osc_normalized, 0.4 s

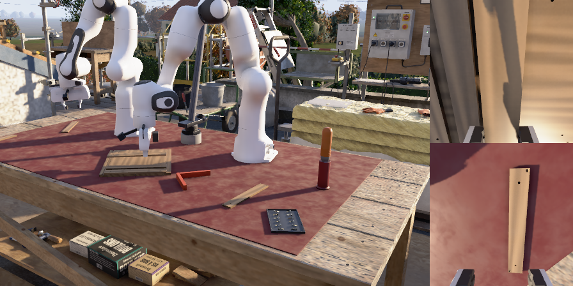R 130 -696 876, -5 9 -99, 59 -80 -10, 55. L 388 58 820, -1 0 -100, -78 -63 1, 33. Camera 1626 1195 1341, -80 -52 -28, -55 84 1

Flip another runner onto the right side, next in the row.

[-0.197, -0.157, -0.031, -0.103, -0.080, 0.062, -0.38, 0.000, 0.000, 0.000, 0.000, 0.000, 0.000, 1.00]
